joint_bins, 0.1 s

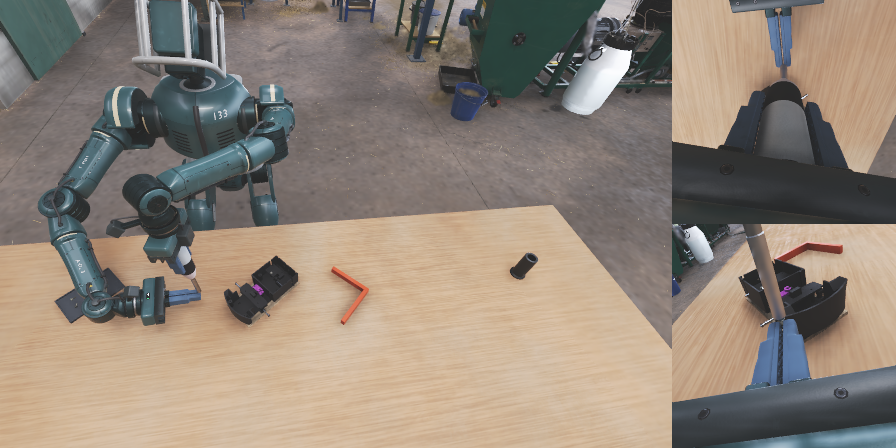R joints 72 26 -90 53 -16 68 -103, 553 -23 83, -16 96 -21, 99 16 0, 2. L joints 109 -2 -97 47 -71 97 -50, 551 -13 237, 0 0 -100, -99 16 0, 37. Torso joints 286. Base. Camera 1007 230 863, -64 15 -75, 16 99 6

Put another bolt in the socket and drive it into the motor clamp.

128 128 128 128 128 128 128 1 128 128 128 128 128 128 128 0 128 128 128 128
